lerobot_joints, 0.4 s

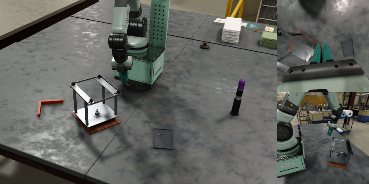R joints -8 27 6 113 4 53 -4, 371 76 249, -24 5 -97, -23 97 11, 10. Camera 1627 648 1026, -79 -31 -53, -39 92 4
{"j1.pos": -8.0, "j2.pos": 26.9, "j3.pos": 5.7, "j4.pos": 113.3, "j5.pos": 4.5, "j6.pos": 52.9, "j7.pos": -3.7, "grip.pos": 11}

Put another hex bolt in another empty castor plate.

{"j1.pos": -5.6, "j2.pos": 36.9, "j3.pos": 17.1, "j4.pos": 105.1, "j5.pos": -0.2, "j6.pos": 54.8, "j7.pos": -33.8, "grip.pos": 11}
